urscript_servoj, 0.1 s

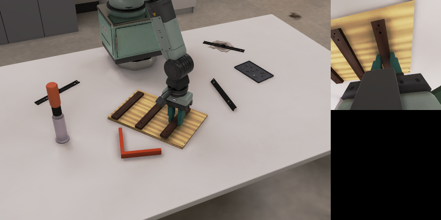R joints 12 60 15 99 -31 26 -101, 491 -34 30, 0 0 -100, 81 59 0, 26. Camera 1382 -508 884, -70 34 -63, 42 91 2
servoj([0.2016, 1.0461, 0.2637, 1.7230, -0.5496, 0.4492, -1.7612])
rq_move(184)

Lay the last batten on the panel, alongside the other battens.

servoj([0.1949, 1.0554, 0.2579, 1.7232, -0.5532, 0.4377, -1.7545])
rq_move(255)
